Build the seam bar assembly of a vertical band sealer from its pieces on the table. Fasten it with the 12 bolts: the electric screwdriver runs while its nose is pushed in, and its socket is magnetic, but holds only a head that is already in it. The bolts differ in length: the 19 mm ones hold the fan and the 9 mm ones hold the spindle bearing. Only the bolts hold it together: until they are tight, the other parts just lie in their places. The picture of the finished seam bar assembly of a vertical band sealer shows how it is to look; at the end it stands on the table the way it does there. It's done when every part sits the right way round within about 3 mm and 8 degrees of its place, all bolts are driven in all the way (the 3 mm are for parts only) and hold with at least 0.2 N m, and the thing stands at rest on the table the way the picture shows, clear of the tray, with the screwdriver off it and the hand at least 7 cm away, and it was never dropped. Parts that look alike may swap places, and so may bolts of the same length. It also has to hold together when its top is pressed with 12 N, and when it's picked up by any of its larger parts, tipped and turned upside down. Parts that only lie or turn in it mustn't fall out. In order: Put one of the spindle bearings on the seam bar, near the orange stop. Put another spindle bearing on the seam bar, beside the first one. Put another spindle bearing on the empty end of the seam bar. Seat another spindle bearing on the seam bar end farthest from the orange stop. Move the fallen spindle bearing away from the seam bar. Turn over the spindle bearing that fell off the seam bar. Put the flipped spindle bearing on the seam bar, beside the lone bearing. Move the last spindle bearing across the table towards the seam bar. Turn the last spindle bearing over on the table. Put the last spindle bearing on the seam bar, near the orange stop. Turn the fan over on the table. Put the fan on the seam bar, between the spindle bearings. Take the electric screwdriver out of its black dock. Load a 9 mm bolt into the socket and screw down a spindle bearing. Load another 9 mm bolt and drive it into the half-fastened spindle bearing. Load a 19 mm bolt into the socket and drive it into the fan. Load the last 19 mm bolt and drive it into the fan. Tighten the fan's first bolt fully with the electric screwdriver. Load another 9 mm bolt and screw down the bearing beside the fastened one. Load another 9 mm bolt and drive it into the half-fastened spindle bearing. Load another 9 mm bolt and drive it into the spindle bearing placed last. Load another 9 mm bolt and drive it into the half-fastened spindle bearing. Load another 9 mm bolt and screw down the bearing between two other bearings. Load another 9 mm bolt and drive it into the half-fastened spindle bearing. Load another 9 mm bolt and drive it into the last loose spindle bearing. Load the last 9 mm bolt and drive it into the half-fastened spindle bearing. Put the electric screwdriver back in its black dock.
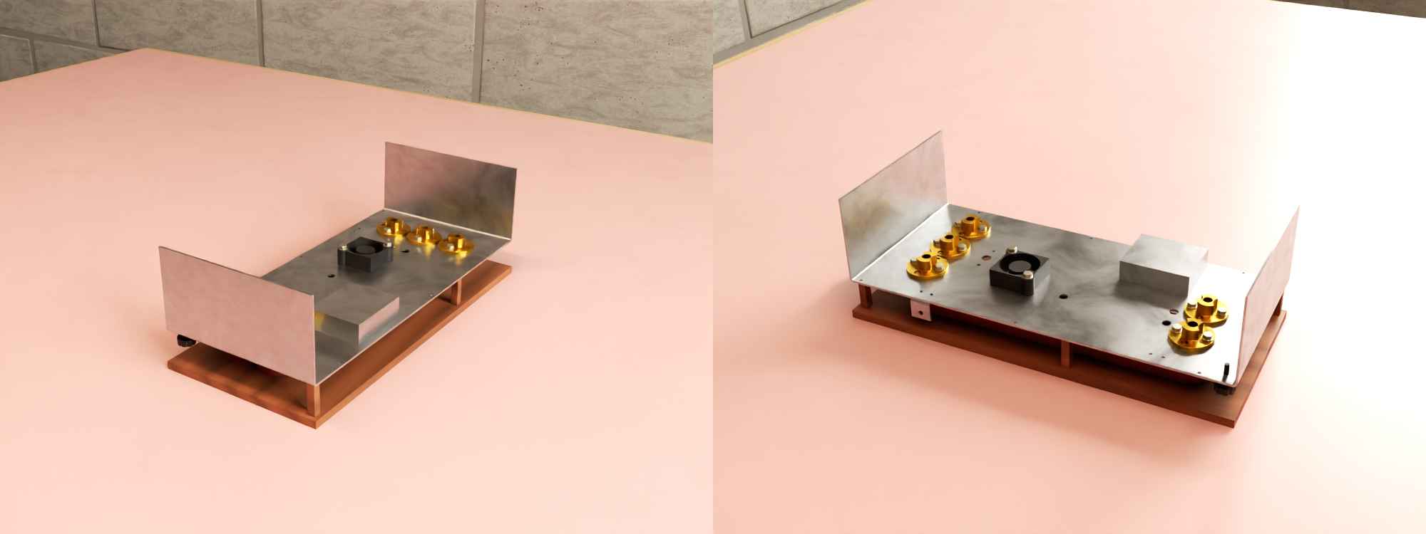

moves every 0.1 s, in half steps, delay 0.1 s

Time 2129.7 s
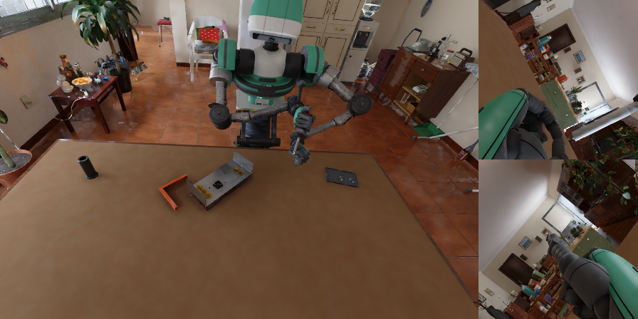C542 R587606417567491427426487434000t566594580i522536569m505532558r489529554l473536568e493637466 L575656426428477434433498574000t518461607i520450607m507456570r490459563l479460557e657621488

hold
hold
hold
hold
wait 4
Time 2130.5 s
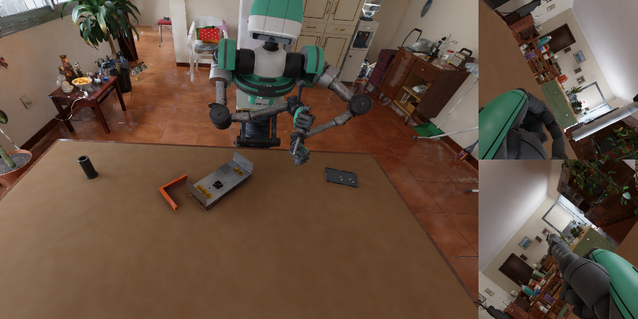C542 R587606417567491427426487434000t566594580i522536569m505532558r489529554l473536568e493637466 L575656426428477434433498574000t518461607i520450607m507456570r490459563l479460557e657621488

hold
hold
hold
hold
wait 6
